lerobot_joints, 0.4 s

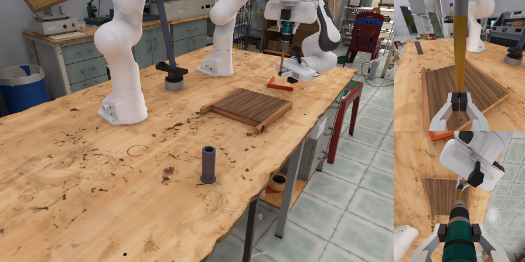R joints 25 22 26 92 -10 69 -36, 505 125 330, 0 -1 -100, 100 0 0, 35. L joints -15 39 21 115 56 88 31, 510 131 145, -50 -86 -9, -87 50 0, 2. Camera 935 -1072 560, -51 70 -50, 80 59 0
{"right_j1.pos": 25.4, "right_j2.pos": 21.7, "right_j3.pos": 26.2, "right_j4.pos": 91.7, "right_j5.pos": -10.0, "right_j6.pos": 69.4, "right_j7.pos": -36.4, "right_grip.pos": 44, "left_j1.pos": -15.2, "left_j2.pos": 39.2, "left_j3.pos": 20.9, "left_j4.pos": 114.5, "left_j5.pos": 56.2, "left_j6.pos": 88.3, "left_j7.pos": 30.8, "left_grip.pos": 2}

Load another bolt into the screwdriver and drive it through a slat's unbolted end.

{"right_j1.pos": 25.4, "right_j2.pos": 21.6, "right_j3.pos": 26.2, "right_j4.pos": 92.2, "right_j5.pos": -10.0, "right_j6.pos": 68.7, "right_j7.pos": -36.4, "right_grip.pos": 0, "left_j1.pos": -15.5, "left_j2.pos": 39.0, "left_j3.pos": 20.8, "left_j4.pos": 114.4, "left_j5.pos": 56.0, "left_j6.pos": 88.9, "left_j7.pos": 30.9, "left_grip.pos": 4}
